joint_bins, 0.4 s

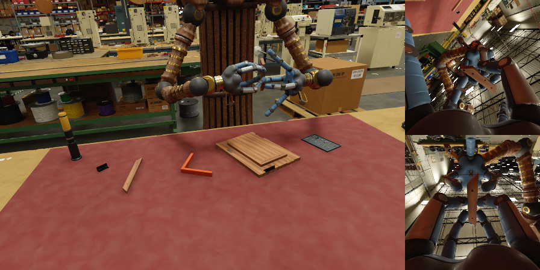R joints 71 31 -83 110 121 -67 -115, 563 -28 332, -4 99 9, -70 -9 71, 32, tips 0 -27 178, 25 1 178, 1 25 178, -26 -1 177. L joints 72 31 -89 110 113 -63 -160, 563 -2 284, 0 -100 -1, 100 0 0, 40, tips 0 30 179, 146 0 158, 0 -30 179, -140 0 163. Torso joints 360. Base. Camera 1594 -454 589, -89 13 -44, 17 98 -5

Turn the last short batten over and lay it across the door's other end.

130 130 127 127 131 127 127 22 128 128 128 128 128 128 128 128 128 128 128 128 133 128 128 128 131 123 127 53 128 128 128 128 128 128 128 128 128 129 128 129 127 128 128 128
